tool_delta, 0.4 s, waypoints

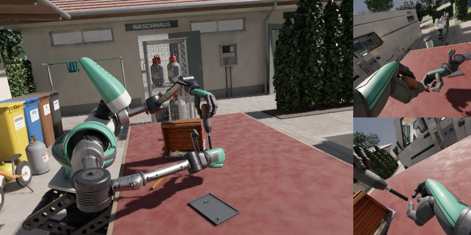R 114 391 971, -7 31 95, 100 1 7, 4, tips 17 33 107, 18 61 108, 7 43 74, -10 40 66, -21 39 60. L 105 238 1032, 1 92 -40, -73 28 63, 25, tips 15 -26 124, 21 -65 125, 4 -66 126, -13 -59 121, -27 -61 109. Base. Camera 481, -2 22 97, 100 9 0

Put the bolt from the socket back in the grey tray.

R500500509501500500500t500500500i500500500m500500500r500500500l500500500 L500500500500499500486t503468488i500518494m501512494r500500500l500500500 B500500500
